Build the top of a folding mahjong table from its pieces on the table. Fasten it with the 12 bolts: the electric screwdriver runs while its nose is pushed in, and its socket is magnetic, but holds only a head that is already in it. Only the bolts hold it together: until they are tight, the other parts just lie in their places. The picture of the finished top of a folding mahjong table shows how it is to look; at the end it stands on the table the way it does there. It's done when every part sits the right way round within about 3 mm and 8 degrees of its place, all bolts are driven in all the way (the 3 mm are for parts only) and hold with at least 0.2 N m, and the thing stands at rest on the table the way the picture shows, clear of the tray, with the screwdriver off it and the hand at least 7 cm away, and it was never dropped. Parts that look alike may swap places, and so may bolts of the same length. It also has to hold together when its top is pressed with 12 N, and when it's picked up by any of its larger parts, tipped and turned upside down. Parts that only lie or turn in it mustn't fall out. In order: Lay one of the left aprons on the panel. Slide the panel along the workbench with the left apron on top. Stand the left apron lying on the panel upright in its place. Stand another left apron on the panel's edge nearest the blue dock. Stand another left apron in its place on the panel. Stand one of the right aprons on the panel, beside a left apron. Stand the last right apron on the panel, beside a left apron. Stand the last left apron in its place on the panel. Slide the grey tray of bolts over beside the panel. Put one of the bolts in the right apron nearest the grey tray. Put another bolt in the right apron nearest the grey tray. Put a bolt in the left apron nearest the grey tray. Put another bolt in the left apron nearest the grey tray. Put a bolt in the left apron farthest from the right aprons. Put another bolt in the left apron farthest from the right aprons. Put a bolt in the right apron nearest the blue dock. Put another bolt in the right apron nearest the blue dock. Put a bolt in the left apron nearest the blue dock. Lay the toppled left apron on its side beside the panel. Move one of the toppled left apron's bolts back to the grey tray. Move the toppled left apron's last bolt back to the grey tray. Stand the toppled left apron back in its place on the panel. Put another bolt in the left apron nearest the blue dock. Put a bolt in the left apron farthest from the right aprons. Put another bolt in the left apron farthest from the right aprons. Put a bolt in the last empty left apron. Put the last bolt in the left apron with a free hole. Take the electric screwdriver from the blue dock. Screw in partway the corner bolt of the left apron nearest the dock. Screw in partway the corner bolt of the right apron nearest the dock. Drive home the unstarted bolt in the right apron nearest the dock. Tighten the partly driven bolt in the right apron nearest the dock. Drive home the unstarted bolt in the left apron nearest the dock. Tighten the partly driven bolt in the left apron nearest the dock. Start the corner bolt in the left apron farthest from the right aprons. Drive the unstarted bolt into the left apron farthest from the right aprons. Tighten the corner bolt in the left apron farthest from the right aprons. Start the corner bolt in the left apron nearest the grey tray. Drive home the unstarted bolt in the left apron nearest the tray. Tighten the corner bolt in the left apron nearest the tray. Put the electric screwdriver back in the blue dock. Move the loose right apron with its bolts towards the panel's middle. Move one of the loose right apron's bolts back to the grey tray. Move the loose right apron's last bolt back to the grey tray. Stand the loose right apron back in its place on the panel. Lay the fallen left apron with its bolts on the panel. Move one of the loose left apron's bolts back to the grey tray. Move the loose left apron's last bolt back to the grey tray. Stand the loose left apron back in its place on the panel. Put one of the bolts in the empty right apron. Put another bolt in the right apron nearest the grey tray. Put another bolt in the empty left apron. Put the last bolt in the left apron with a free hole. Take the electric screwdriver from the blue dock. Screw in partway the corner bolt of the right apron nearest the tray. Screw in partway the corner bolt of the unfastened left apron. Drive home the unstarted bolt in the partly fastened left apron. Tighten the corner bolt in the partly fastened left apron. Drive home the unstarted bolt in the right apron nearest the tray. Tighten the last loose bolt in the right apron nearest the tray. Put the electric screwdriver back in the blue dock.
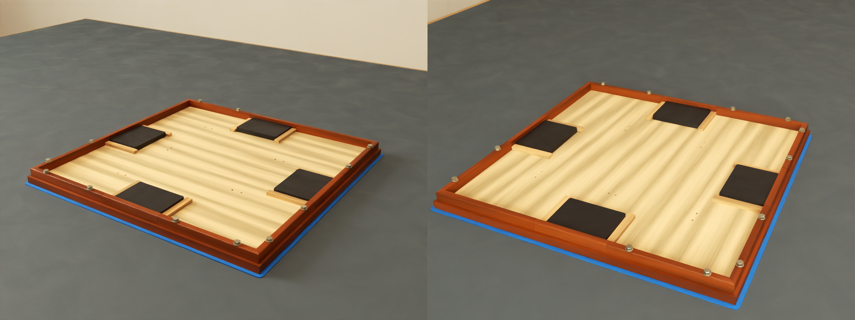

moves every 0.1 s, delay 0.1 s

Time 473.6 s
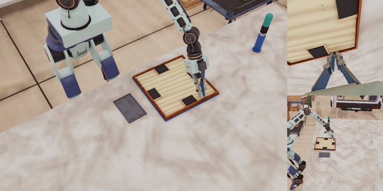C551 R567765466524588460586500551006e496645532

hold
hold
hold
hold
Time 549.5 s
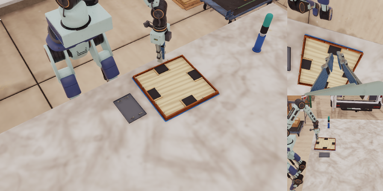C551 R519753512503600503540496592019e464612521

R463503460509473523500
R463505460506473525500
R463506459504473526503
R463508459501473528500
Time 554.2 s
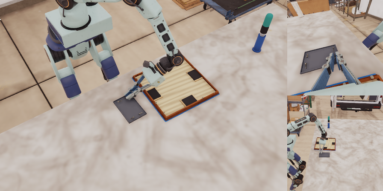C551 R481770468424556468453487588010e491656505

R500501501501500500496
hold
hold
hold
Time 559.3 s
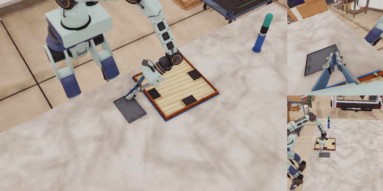C551 R481771468426557464457500590006e492655507

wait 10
R500501501
R500498501
R500495501501499499500
R501490501
R506485504501500497500
R514483509503500493500
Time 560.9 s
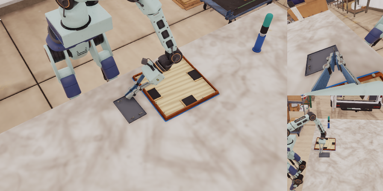C551 R481769468427558464456499590006e491652507

R523483514506500489500
R532485520508500485500
R539487525509499482500
R542491527510499480500
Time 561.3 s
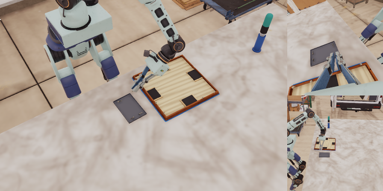C551 R491761474437571469455499589006e485640509

R544493527511499479500
R544494527512499479500
R544495527512499478500
R543496527511499478500
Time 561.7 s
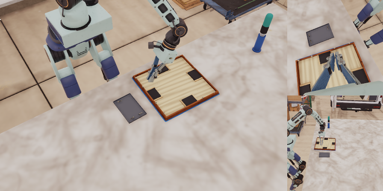C551 R512758488466592483453499588006e475628508

R544496527511499478500
R544497528512498479500
R544499528512498479500
R544501528512499478500
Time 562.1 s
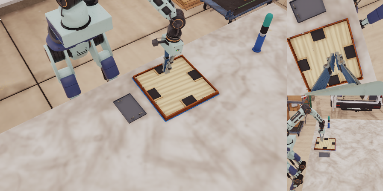C551 R531756500496600498451500587006e470625504

R543502528512499479500
R543502527512499479500
R540505523512499481500
R532510518510499484500
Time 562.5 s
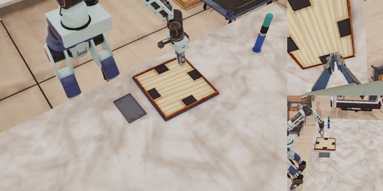C551 R548756511523596513449500586006e468628498

R522514513507499488500
R512515508
R504514503501500497500
R501510501
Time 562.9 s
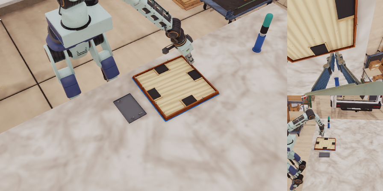C551 R558761517538589524448500585006e469637490

R499506500
hold
R500501500
hold
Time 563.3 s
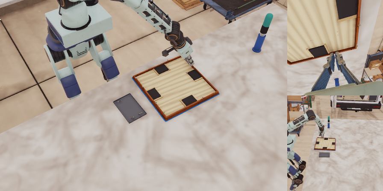C551 R558764517539589524448500585006e470638490

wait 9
R500501499
R500501498
hold
hold
hold
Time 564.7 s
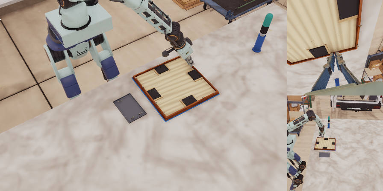C551 R558764517539589524448500585006e470639489

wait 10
R500501500
R500502500
R500503500
hold
R500501500
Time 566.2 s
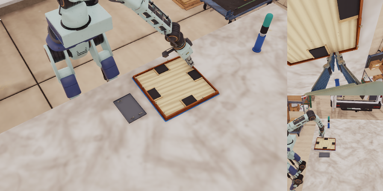C551 R558765516539589524448500585006e470639489

R499502500
hold
R500503500
R500504500
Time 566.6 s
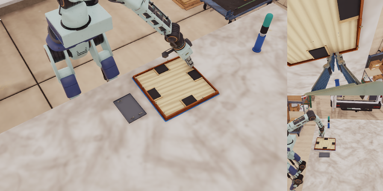C551 R558766516539589524448500585006e470640489

R500504500
R500502500
R500501500
hold
hold
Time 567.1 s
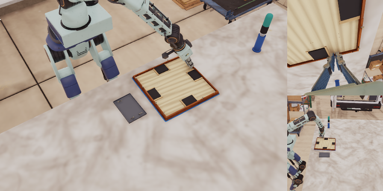C551 R558767516539589524448500585006e471641489

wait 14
R501500500500500500514
R501500500500500500504
R500500500
hold
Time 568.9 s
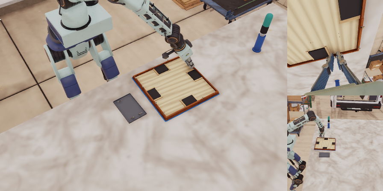C551 R558767516539589524448500585010e471641489

hold
hold
hold
hold
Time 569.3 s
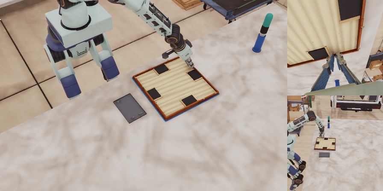C551 R558767516539589524448500585010e471641489

hold
hold
hold
hold
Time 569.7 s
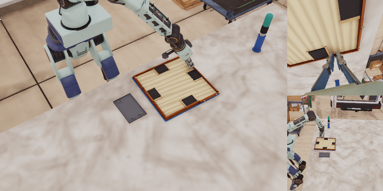C551 R558767516539589524448500585010e471641489

hold
hold
hold
hold
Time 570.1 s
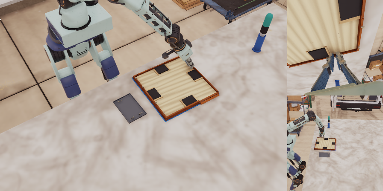C551 R558767516539589524448500585010e471641489

hold
hold
hold
hold
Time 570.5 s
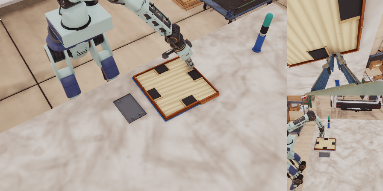C551 R558767516539589524448500585010e471641489

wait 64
R500498500
R500495500500500500505
R500490498500501500500
R499486495500503501509
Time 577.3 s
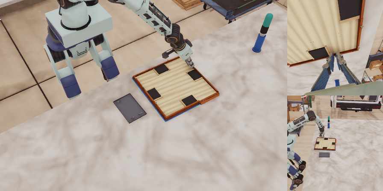C551 R558766516539589524448500585012e471640489

R498483486499508502500
R497483476498514504515
R496485466498519506500
R494488458498524507522
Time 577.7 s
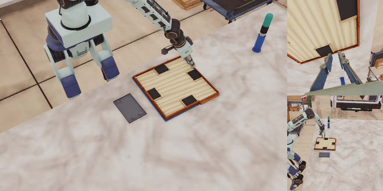C551 R557760510539590518459500591031e469633493

R493492453498527508500
R493495452499528509519
R494499455499526508500
R494502462500523507507
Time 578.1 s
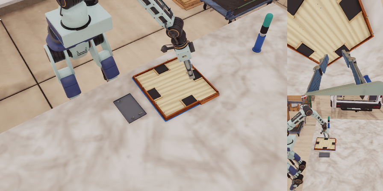C551 R554756488531595500501499600066e471628502

R496503473500517505500
R498503482500510504500
R499503492500505502500
hold
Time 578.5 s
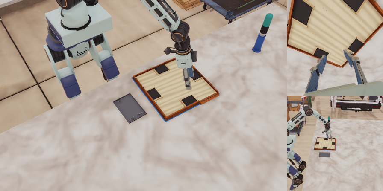C551 R553757478523597495523499597069e474631503

hold
R500499500
hold
B500502500
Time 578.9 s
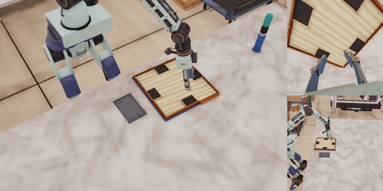C551 R553757478523597495524500597069e474630503

B500506500
B499513500
B499519500
B499524500
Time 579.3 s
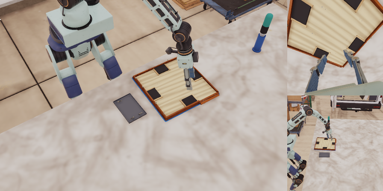C551 R555757479523597495524499597069e477630505

B499528500
B499532500
B498534500
B498535500
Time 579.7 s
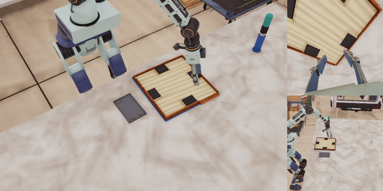C551 R564757486523597495524500597069e486630512

B499535500
B499533500
B499530500
B499526500
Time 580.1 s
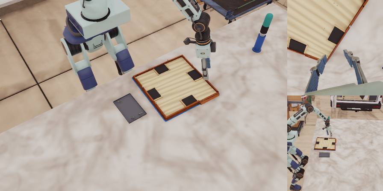C551 R577757495523597495524500597069e498630521

B499522500
B499517500
B499510500
hold
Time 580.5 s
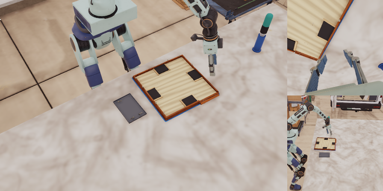C551 R585757501523597495524500597069e506630527

hold
hold
hold
hold
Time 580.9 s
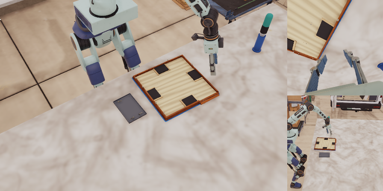C551 R585757502523597495524500597069e507630527

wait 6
R500500500500500500504
R499499497500502501500
R498499493500504501515
R497499484501509502500
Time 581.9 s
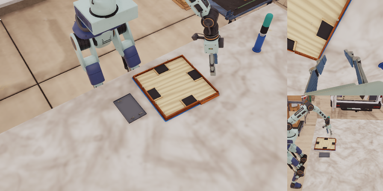C551 R585757500522597494526500596083e507630527

R496499474502516505517
R495501465503521506500
R494504459503525507520
R493507454504527507500
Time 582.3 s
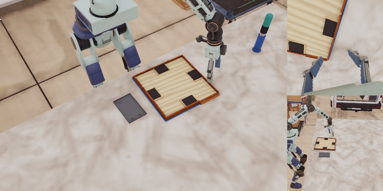C551 R583757488514599493549499587102e509634526

R493509455505526506516
R493513459505524505500
R495516465504521504505
R496518474503515503500
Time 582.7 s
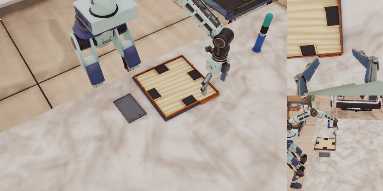C551 R580761470502600498578500562127e514650519

R498518484502509501500
R499514492500505500500
R500509497
R501504500
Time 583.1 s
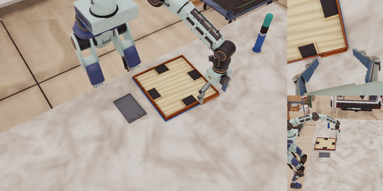C551 R579768464500600500586500552128e516664514

hold
R500500500
hold
hold
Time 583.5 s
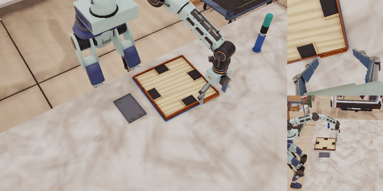C551 R580769464500600500586500552128e516664514

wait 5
R500501500500500500503
R500502499
R500503498500500500496
R499504498
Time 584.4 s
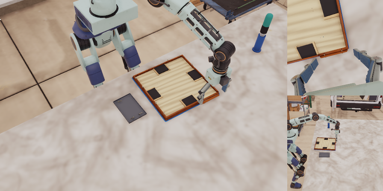C551 R580769464500600500586500552131e516664514

R499506498
R499508498
R499509499
R500507500
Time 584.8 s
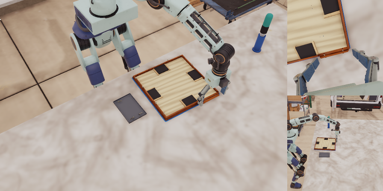C551 R579772463500600500586500552125e516667513

R500504500
R500502500
R500501500
hold
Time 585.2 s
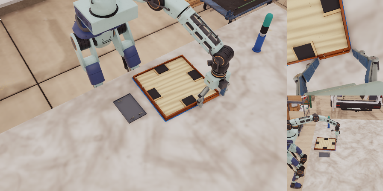C551 R579774463500600500586500552125e516668513

hold
R500500500500500500484
hold
hold
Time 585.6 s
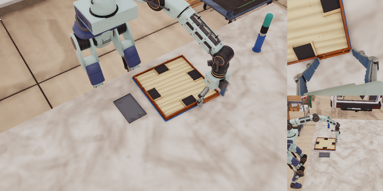C551 R579774463500600500586500552120e516668513

hold
hold
R500500500500500500495
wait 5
R501500499
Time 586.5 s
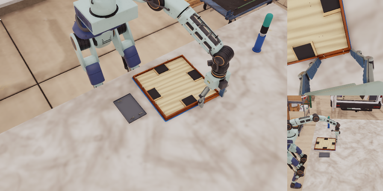C551 R579774463500600500586500552113e516668513

R502500497
R503500496
R503500494
R504500493
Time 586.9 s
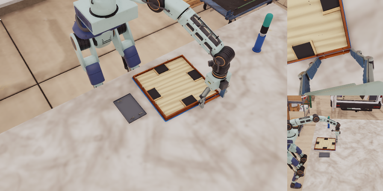C551 R580774461500600500586500552113e516671512

R504501493
R504501494
R503500495
R502500496500500500514
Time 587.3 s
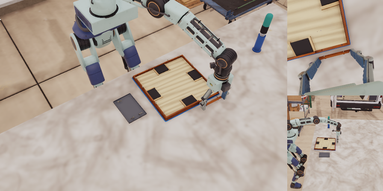C551 R582774459500600500586500552113e517677512

R501500498500500500511
hold
hold
hold
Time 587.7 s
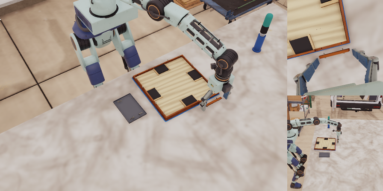C551 R582774458500600500586500552124e517679511

hold
R500498500
R500495500
R500491500
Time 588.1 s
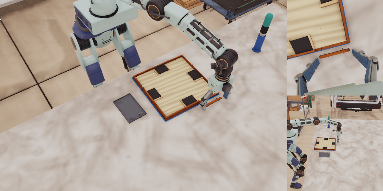C551 R582773458500600500586500552124e517678512

R500489500
R500489500
R500491500
R500494500
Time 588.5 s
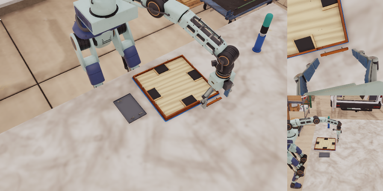C551 R582768458500600500586500552124e516674512

hold
R500500500
R500500500
hold
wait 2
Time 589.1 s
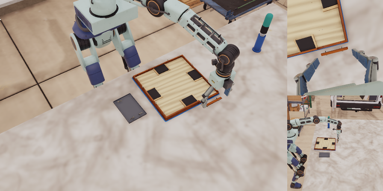C551 R582768458500600500586500552124e516674512

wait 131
R500499500
R500497500
R499493500500500500503
R497487498500500500503
R492483494500500500488
